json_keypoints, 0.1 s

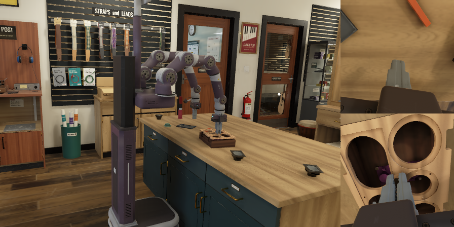R 469 -187 83, 0 0 -100, -98 20 0, 7. L 460 120 122, 0 0 -100, -18 -98 0, 0. Base. Camera -633 -1663 554, 44 88 -19, 90 -44 3
{"right": {"points": [468.9, -186.5, 203.5, 482.3, -189.7, 83.5, 455.8, -184.2, 83.5]}, "left": {"points": [460.1, 119.3, 241.8, 458.4, 109.7, 121.8, 462.0, 129.4, 121.9]}, "base": [0.0, 0.0, 0.000]}

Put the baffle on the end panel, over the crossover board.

{"right": {"points": [468.4, -186.7, 199.6, 478.5, -189.2, 79.6, 458.5, -185.0, 79.5]}, "left": {"points": [460.0, 119.1, 241.8, 458.3, 109.7, 121.8, 462.0, 129.4, 121.9]}, "base": [-0.1, -0.1, -0.001]}
